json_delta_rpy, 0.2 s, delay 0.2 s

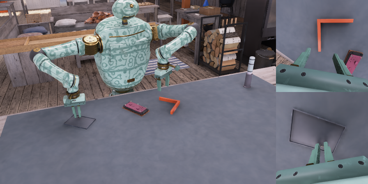R 379 -451 786, 0 0 -100, -33 -94 0, 13. L 485 53 864, -1 0 -100, 34 -94 0, 68. Base. Camera 1531 -666 1503, -78 41 -47, 49 87 -5

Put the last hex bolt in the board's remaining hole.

{"right": {"position": {"x": -0.6, "y": -0.4, "z": -2.9}, "rotation": {"roll": 0.0, "pitch": 0.0, "yaw": -0.2}, "grip": 0.15}}
